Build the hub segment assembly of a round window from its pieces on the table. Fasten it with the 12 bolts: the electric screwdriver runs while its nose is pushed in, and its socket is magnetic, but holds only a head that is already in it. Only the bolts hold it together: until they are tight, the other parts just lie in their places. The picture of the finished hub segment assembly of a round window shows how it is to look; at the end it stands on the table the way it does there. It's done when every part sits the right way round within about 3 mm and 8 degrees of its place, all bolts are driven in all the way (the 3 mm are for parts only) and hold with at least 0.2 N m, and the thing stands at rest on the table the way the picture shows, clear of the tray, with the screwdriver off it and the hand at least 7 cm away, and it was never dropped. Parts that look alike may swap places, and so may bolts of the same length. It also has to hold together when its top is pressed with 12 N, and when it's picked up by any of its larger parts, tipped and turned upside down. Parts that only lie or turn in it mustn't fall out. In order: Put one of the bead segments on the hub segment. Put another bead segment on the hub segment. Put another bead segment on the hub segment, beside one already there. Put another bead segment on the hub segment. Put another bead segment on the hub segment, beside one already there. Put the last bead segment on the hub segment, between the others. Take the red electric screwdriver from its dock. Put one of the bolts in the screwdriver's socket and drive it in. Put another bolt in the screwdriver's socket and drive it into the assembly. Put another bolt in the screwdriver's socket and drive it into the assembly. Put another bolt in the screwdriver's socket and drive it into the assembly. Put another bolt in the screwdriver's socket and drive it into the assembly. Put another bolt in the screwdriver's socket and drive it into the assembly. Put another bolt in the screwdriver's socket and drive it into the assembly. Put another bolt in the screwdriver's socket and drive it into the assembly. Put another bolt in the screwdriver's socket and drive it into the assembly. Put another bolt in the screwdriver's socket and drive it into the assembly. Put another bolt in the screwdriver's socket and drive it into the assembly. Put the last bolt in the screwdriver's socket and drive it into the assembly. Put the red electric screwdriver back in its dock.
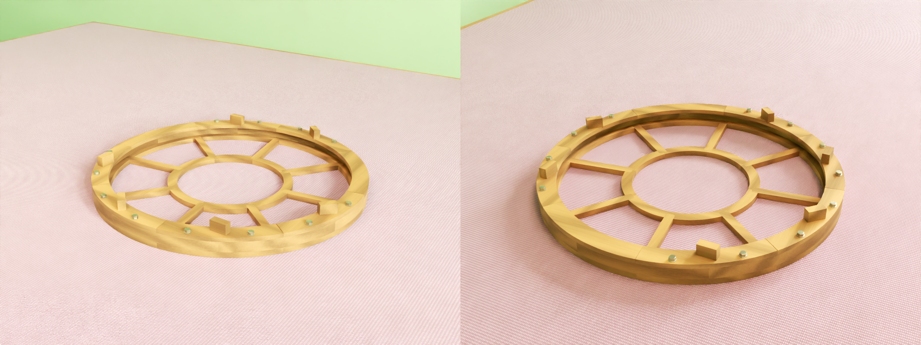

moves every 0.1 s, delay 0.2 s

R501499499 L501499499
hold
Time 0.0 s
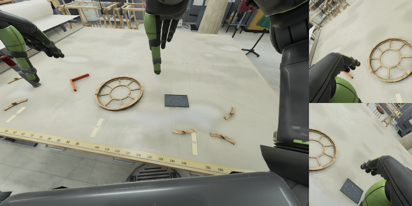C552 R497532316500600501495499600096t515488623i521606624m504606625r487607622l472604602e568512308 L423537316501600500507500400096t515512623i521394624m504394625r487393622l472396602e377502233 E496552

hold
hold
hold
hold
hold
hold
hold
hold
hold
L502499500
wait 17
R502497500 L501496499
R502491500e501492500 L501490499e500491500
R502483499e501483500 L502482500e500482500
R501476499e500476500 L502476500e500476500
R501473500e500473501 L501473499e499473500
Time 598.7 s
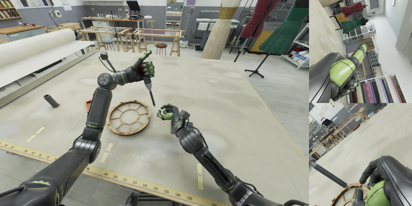C545 R503599337420528553557508582003t518534607i518561608m507543574r490540566l479539559e577624250 L498546352586464463455483412000t565405579i522466567m505468568r489468568l471455576e427606291 E500545

R533516504489499479500m500500497r500500497 L468514481507499506500
R539519504488499476500t500498501i500503501m500500502r500500502l500500502 L464516478508499506500
R541521504488499476500m500500502r500500502l500500502e530474514 L463516477509499506500
R540521505488499476500i499504502 L464517478509499507500
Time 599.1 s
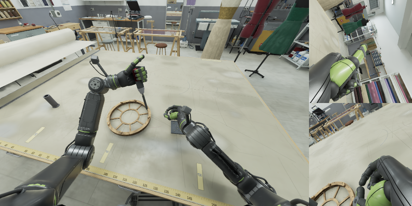C545 R514604338428550548557505582000t518539604i519555605m507543571r490540563l479539557e588618256 L489551347588471462457487411000t565405579i522466567m505468568r489468568l471455576e419610285 E500545

R539521505488499476500m500500501r500500501l500500501 L465518479508500507500
R537523505488500476500 L468518480507500506500
R534524506488500476500 L473518482507500505500m500496493
R529522505490499480500 L478518484506500504500
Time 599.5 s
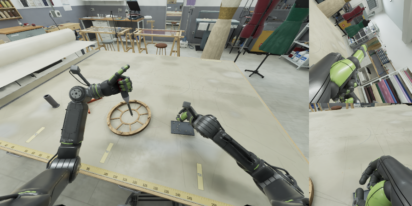C545 R533615340452580534557499582001t518535606i518559607m507543573r490540565l479539559e599608261 L473560338591484461460494409000t565405579i522466567m505468568r489468568l471455576e409613274 E500545

R524519503493499486500e506491506 L481517486504500504500
R520518501494500489500 L484518488504500503500
R518519501495500489500 L485521489504500503500
R518521501495500489500 L485522489504500503500
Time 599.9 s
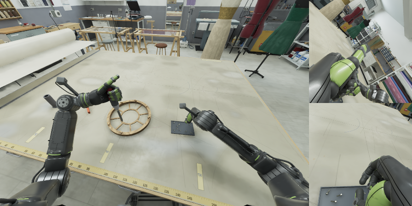C545 R547626342477595520555495583001t518535606i518559608m507543574r490540566l479539560e602603265 L462569331592493461461499408000t565405579i522466567m505468568r489468568l471455576e403615264 E500545

R518521501495500489500 L485521489504500504500
R518522502495500489500 L488521491503500503500
R516522503495500490500 L491520493502500502500
R511516502497499493500 L494521495502500502500
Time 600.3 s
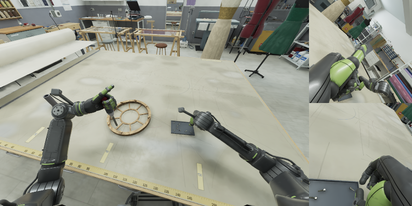C545 R557637343496599511554493584001t518535606i518559608m507543574r490540566l479539560e602602266 L454580327592500462462503408000t565405579i522466567m505468568r489468568l471455576e402618255 E500545

L497521497
R501500499500500499500 L499515498
hold
hold
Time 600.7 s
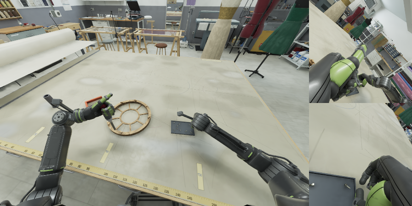C545 R561642343504600507553492585001t518535606i518559608m507543574r490540566l479539560e602603266 L452589325593501462462504407000t565405579i522466567m505468568r489468568l471455576e403619251 E500545

hold
hold
hold
L500499499
hold
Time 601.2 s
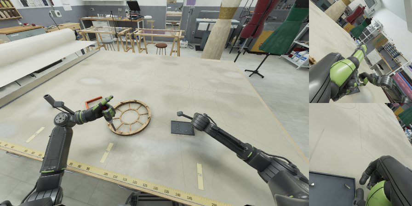C545 R561642343504600507553492584001t518535606i518559608m507543574r490540566l479539560e602603266 L452591325593501462462504408000t565405579i522466567m505468568r489468568l471455576e403620251 E500545

hold
hold
hold
hold
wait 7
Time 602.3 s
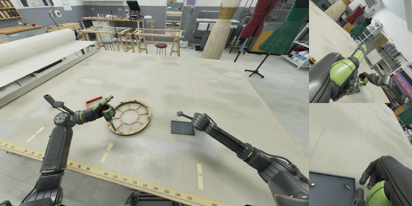C545 R561642343504600507553492584001t518535606i518559608m507543574r490540566l479539560e602603266 L452591325593501462462504408000t565405579i522466567m505468568r489468568l471455576e403620251 E500545

hold
hold
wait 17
L501500499
L501503500
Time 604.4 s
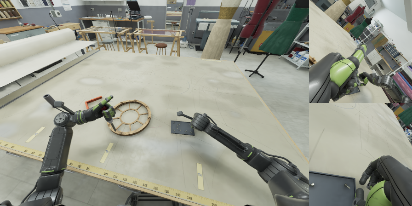C545 R561642343504600507553492584001t518535606i518559608m507543574r490540566l479539560e602603266 L452591325593501462462504408000t565405579i522466567m505468568r489468568l471455576e403620251 E500545

L500503500
hold
L500499499
L500500499
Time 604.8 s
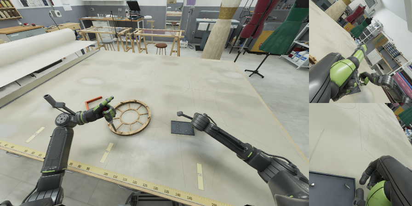C545 R561642343504600507553492584001t518535606i518559608m507543574r490540566l479539560e602603266 L452592325592501462462504408000t565405579i522466567m505468568r489468568l471455576e403620251 E500545

L500501500
hold
L500500499
L500500498
L501500498
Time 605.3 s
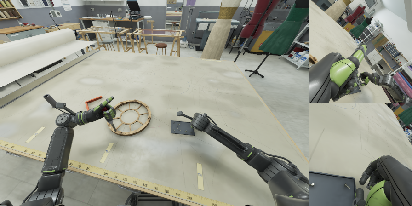C545 R561642343504600507553492584001t518535606i518559608m507543574r490540566l479539560e602603266 L452593326592501462462504408000t565405579i522466567m505468568r489468568l471455576e403620251 E500545

L501500499
L500501499
hold
hold
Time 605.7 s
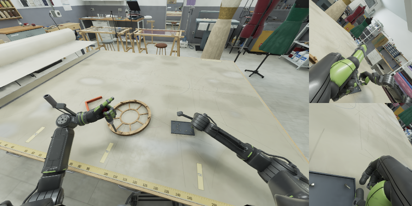C545 R561642343504600507553492584001t518535606i518559608m507543574r490540566l479539560e602603266 L452594325593501462462504408000t565405579i522466567m505468568r489468568l471455576e404620250 E500545

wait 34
L501499499
L501501499
L500504499
L500505499
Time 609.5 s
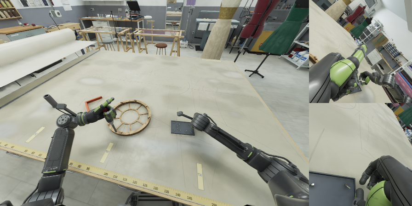C545 R561642343504600507553492584001t518535606i518559608m507543574r490540566l479539560e602603266 L452594325592501462462504408000t565405579i522466567m505468568r489468568l471455576e404620250 E500545

L500505499
L500504499
hold
L499504500
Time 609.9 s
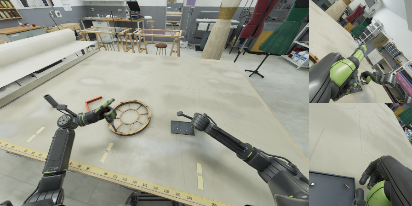C545 R561642344504600507553492584001t518535606i518559608m507543574r490540566l479539560e601603267 L452596326593502462462504408000t565405579i522466567m505468568r489468568l471455576e404621250 E500545

hold
hold
hold
L500504500
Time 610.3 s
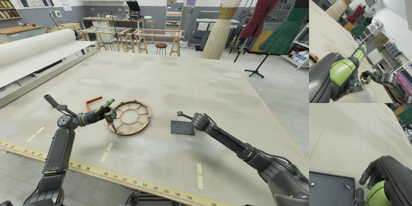C545 R561642344504600507553492584001t518535606i518559608m507543574r490540566l479539560e601603267 L452596326593502462462504408000t565405579i522466567m505468568r489468568l471455576e404621250 E500545

hold
hold
L499504499
hold
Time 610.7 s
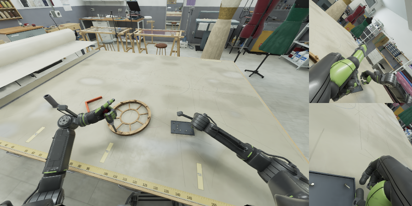C545 R561642344504600507553492584001t518535606i518559608m507543574r490540566l479539560e601603267 L452596326593503462462504408000t565405579i522466567m505468568r489468568l471455576e404621250 E500545

L499504500
hold
hold
hold
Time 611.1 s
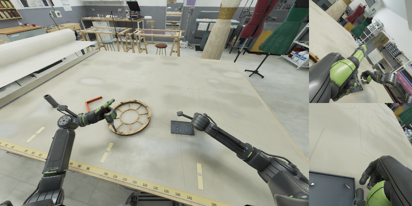C545 R561642344504600507553492584001t518535606i518559608m507543574r490540566l479539560e601603267 L452597326593503462462504408000t565405579i522466567m505468568r489468568l471455576e404621250 E500545

L499504500
hold
hold
L500505500
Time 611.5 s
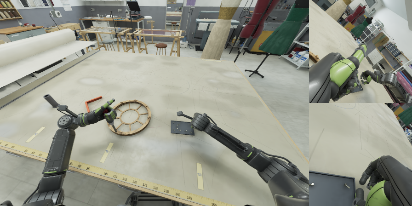C545 R561642344504600507553492584001t518535606i518559608m507543574r490540566l479539560e601603267 L452597326593503462462504408000t565405579i522466567m505468568r489468568l471455576e404621250 E500545

hold
L499504500
hold
L499504500
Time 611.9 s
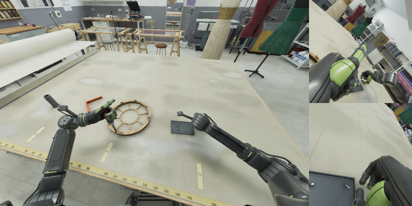C545 R561642344504600507553492584001t518535606i518559608m507543574r490540566l479539560e601603267 L452597326593503462462504408000t565405579i522466567m505468568r489468568l471455576e404621250 E500545

hold
hold
L499505500
hold
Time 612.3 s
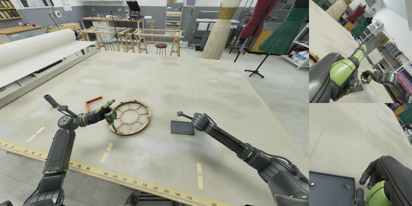C545 R561642344504600507553492584001t518535606i518559608m507543574r490540566l479539560e601603267 L452597326593503462462504408000t565405579i522466567m505468568r489468568l471455576e404621250 E500545

hold
L499504500
hold
hold
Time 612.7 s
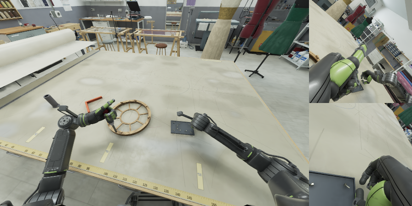C545 R561642344504600507553492584001t518535606i518559608m507543574r490540566l479539560e601603267 L452597326593503462462504408000t565405579i522466567m505468568r489468568l471455576e404621250 E500545

hold
L499505500
hold
hold
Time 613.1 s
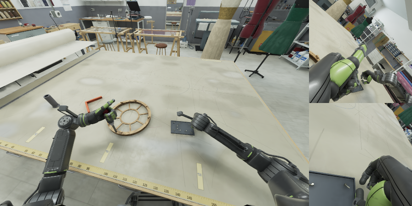C545 R561642344504600507553492584001t518535606i518559608m507543574r490540566l479539560e601603267 L452597326593503462462504408000t565405579i522466567m505468568r489468568l471455576e404621250 E500545

L500504500
Lr499498493l500501497
hold
L499505500
